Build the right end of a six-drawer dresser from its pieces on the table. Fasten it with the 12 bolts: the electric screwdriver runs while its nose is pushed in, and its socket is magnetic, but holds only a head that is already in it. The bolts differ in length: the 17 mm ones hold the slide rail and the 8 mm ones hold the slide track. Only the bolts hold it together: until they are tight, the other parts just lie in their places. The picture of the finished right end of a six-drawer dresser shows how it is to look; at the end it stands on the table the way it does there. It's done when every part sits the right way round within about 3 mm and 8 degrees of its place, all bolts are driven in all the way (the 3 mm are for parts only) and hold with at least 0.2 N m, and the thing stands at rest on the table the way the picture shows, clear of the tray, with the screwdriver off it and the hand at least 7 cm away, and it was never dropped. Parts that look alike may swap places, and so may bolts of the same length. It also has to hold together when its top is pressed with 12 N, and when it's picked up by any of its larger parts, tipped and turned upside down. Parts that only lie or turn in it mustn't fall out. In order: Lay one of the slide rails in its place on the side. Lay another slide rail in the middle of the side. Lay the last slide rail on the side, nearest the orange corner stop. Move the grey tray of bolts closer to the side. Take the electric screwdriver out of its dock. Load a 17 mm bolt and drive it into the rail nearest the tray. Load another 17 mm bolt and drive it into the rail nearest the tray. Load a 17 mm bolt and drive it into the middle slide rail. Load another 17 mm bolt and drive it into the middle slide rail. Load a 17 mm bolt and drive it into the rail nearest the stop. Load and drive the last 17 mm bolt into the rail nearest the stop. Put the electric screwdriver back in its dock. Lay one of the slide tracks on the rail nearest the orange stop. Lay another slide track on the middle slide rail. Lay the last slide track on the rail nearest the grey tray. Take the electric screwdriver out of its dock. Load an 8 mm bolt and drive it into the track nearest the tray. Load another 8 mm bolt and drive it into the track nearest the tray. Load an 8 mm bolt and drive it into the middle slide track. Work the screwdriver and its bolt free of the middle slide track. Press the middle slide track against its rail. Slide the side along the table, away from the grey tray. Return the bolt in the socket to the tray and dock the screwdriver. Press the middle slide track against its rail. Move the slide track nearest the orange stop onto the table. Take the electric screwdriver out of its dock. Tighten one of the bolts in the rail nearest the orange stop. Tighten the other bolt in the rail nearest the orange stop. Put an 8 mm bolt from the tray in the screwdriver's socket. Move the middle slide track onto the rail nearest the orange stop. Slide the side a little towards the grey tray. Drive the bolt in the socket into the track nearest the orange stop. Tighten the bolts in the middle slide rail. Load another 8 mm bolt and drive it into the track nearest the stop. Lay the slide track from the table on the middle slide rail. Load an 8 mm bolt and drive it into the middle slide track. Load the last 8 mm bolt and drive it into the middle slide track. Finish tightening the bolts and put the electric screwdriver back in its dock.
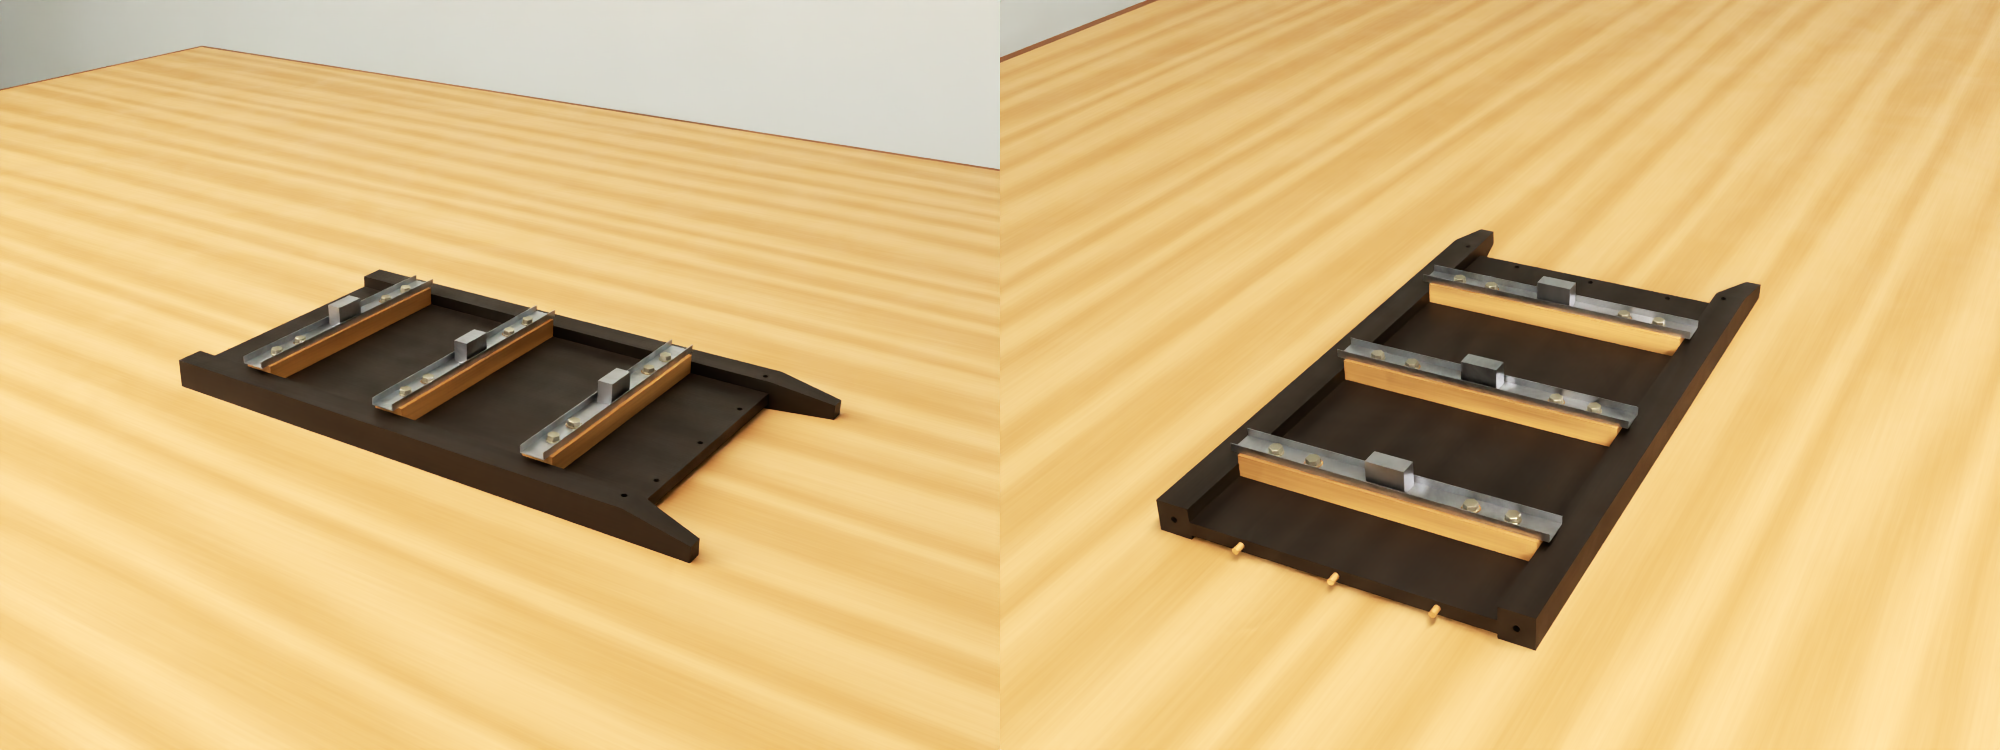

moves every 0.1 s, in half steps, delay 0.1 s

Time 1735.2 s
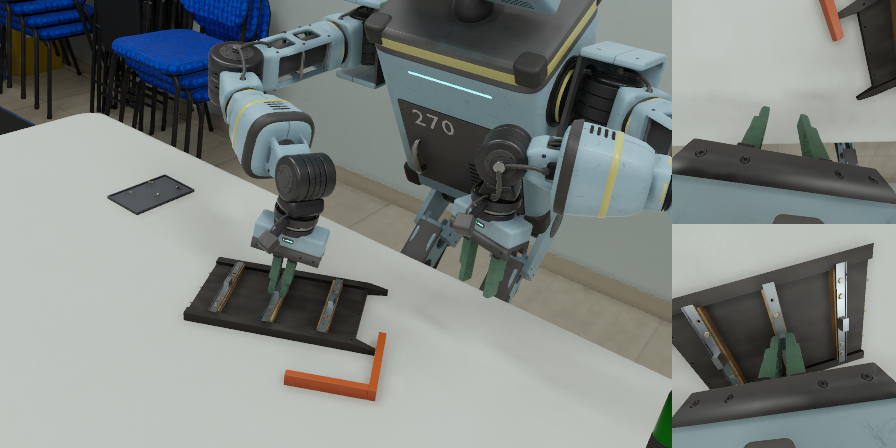C530 R485669485484599504404484521008e460601551 L561649468501600500441500580040e635591446

hold
hold
hold
hold
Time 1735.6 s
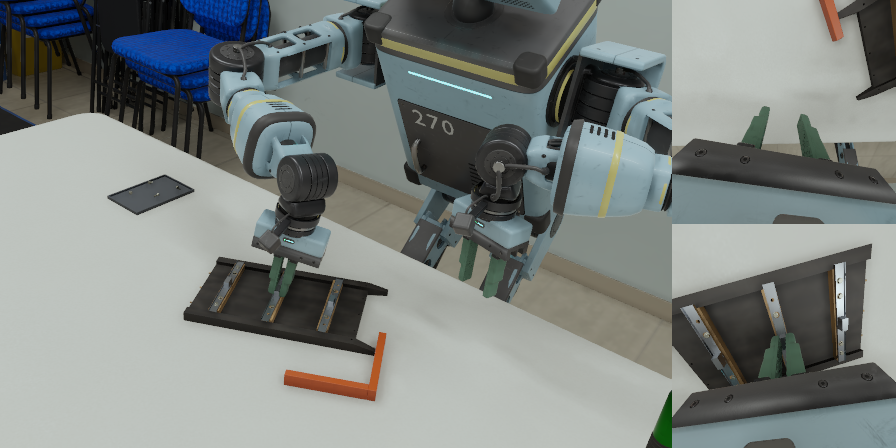C530 R485669485484599503404483521007e460601551 L561649468501600500441500580040e635591446

hold
hold
hold
hold
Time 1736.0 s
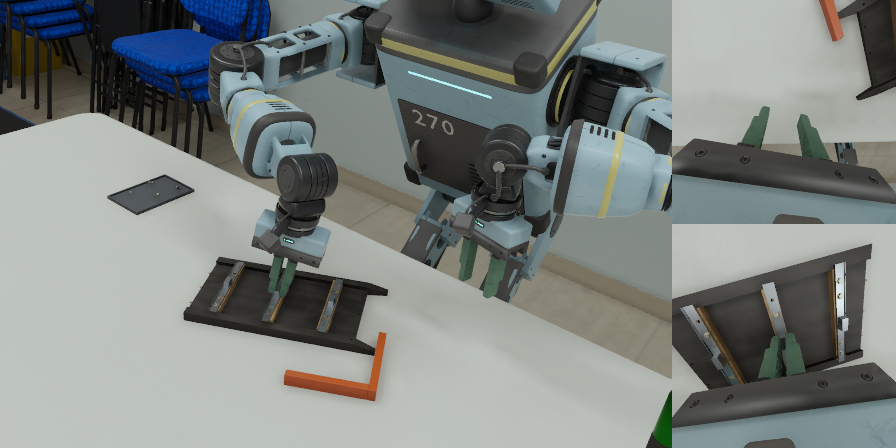C530 R485669485484599503404483521007e460601551 L561649468501600500441500580040e635591446

hold
hold
hold
hold
